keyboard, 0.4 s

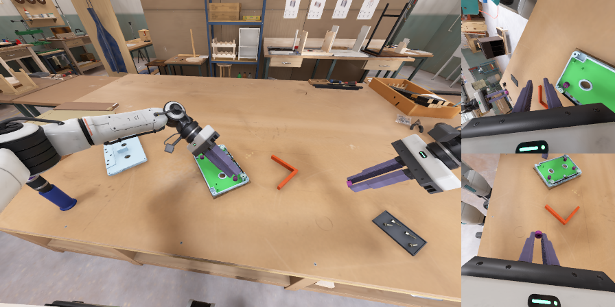R 364 372 269, -51 84 18, 22 -8 97, 18. L 7 396 333, 69 64 -33, -52 76 40, 30. Base. Camera 517, 0 68 73, 100 0 0

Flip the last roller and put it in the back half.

R> a92 r9 w5 k1 q1 j12 x5 L> a5 r14 s11 k8 q7 l10 x3
